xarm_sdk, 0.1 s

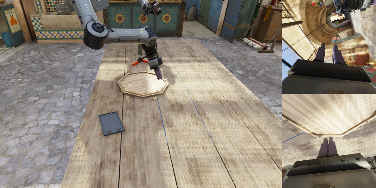R 493 -247 79, 38 -5 -93, 6 100 -3, 6. L 426 166 411, 20 -96 21, 61 -5 -79, 27. Base. Camera 537 -1257 595, -13 83 -54, 99 16 1
right.set_servo_cartesian([492.6, -247.0, 78.7, -178.3, 22.2, 177.3])
right.set_gripper_position(56)
left.set_servo_cartesian([426.1, 165.6, 411.0, -75.1, 35.4, -159.6])
left.set_gripper_position(240)
base.move(0.0, 0.0, 0.0)

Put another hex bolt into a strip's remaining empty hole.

right.set_servo_cartesian([509.8, -223.3, 67.5, -179.1, 24.6, 169.0])
right.set_gripper_position(2)
left.set_servo_cartesian([425.9, 165.8, 411.0, -75.2, 35.4, -159.6])
